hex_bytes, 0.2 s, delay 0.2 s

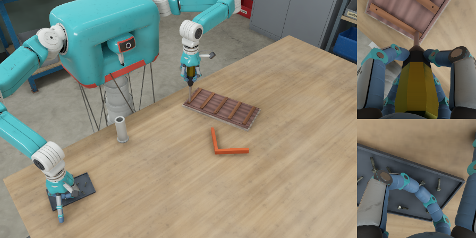R -383 900 580, 0 100 0, -100 0 -9, 0, tips 0 -5 110, 87 0 116, 0 6 111, -87 0 116. L 49 751 1075, 0 100 -1, 72 -1 -70, 26, tips 0 21 120, 21 0 121, 0 -18 120, -19 0 120. Base. Camera 903, 0 68 73, 100 0 0

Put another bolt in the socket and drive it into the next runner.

8047FC788800800800FFF8008008008108007EE800800800800800800800800800800800800E87800800800800800800800800800800800800800800800
